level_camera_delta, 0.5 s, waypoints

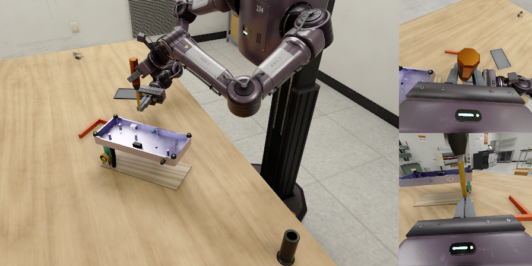R -235 677 1065, -35 11 -93, -94 0 35, 2. L -243 535 1057, -72 64 26, 34 0 94, 29. Base. Camera 782, 0 60 80, 100 0 0

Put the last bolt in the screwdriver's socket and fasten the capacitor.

R501497499499500500515 L501504501500500499491 B500500500
